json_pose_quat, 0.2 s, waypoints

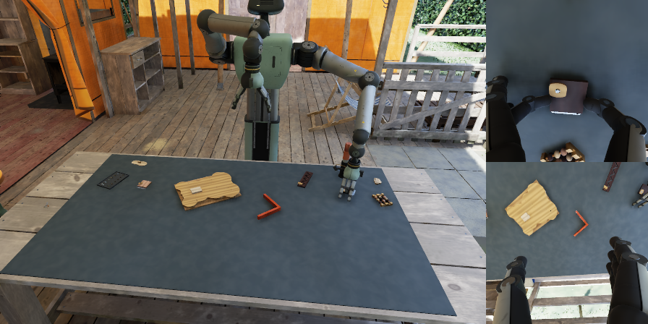R 573 -14 514, 0 0 -100, 0 100 0, 126, tips 0 -75 145, 23 74 147, 0 74 147, -23 74 147. L 427 491 11, 4 -2 -100, -92 38 -4, 45, tips 0 33 130, 23 -92 137, 0 -30 132, -23 -92 138. Base. Camera 1808 84 987, -85 -9 -52, -11 99 0
{"right": {"position": [0.573, -0.014, 0.514], "rotation": [0.001, 0.000, -1.000, 0.002], "gripper": 0.126, "thumb": [0.000, -0.075, 0.145], "index": [0.023, 0.074, 0.147], "middle": [0.000, 0.074, 0.147], "ring": [-0.023, 0.074, 0.147]}, "left": {"position": [0.427, 0.491, 0.011], "rotation": [0.011, -0.556, 0.831, -0.016], "gripper": 0.045, "thumb": [0.000, 0.033, 0.130], "index": [0.023, -0.092, 0.137], "middle": [0.000, -0.030, 0.132], "ring": [-0.023, -0.092, 0.138]}, "base": [0.000, 0.000, 0.000]}

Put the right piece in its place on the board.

{"right": {"position": [0.573, -0.014, 0.513]}, "left": {"position": [0.427, 0.491, 0.019], "gripper": 0.030, "thumb": [0.000, 0.026, 0.126], "index": [0.023, -0.087, 0.140], "middle": [0.000, -0.021, 0.127], "ring": [-0.023, -0.089, 0.139]}}
